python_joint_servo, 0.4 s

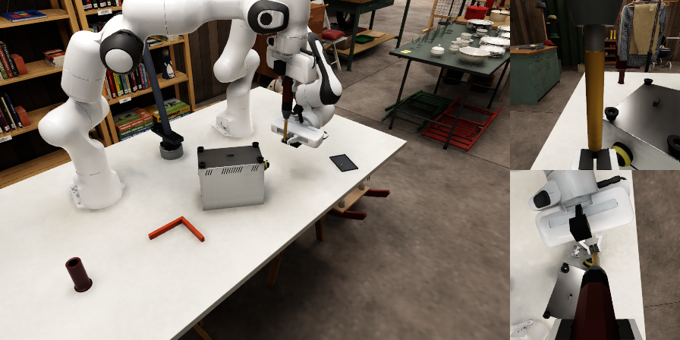R joints 28 28 26 67 -12 88 -26, 533 141 436, 0 0 -100, 98 -21 0, 33. L joints -8 15 10 137 93 81 28, 531 149 230, 8 -99 -6, -100 -8 0, 3. Camera 1175 -675 847, -57 58 -58, 72 70 0
right.servo_j([0.497, 0.489, 0.459, 1.168, -0.209, 1.529, -0.446])
right.gripper.move(0.033)
left.servo_j([-0.134, 0.256, 0.169, 2.399, 1.622, 1.422, 0.490])
left.gripper.move(0.003)

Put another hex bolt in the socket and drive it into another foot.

right.servo_j([0.493, 0.483, 0.459, 1.173, -0.205, 1.523, -0.442])
right.gripper.move(0.024)
left.servo_j([-0.135, 0.252, 0.168, 2.401, 1.625, 1.425, 0.491])
left.gripper.move(0.005)
